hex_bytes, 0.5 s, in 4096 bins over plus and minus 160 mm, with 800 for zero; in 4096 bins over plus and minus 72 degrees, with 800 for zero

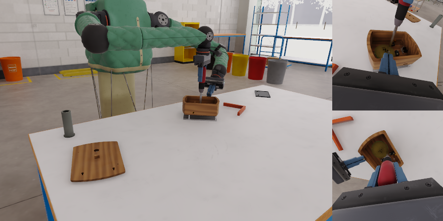R 182 266 1202, 0 100 0, -46 0 -89, 35. L 244 372 1298, -39 46 -80, -90 0 44, 2. Camera 477, 0 34 94, 100 -1 0

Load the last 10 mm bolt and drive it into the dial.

7FE7F1387800800800FDE8388027E47FA8027FBFF8
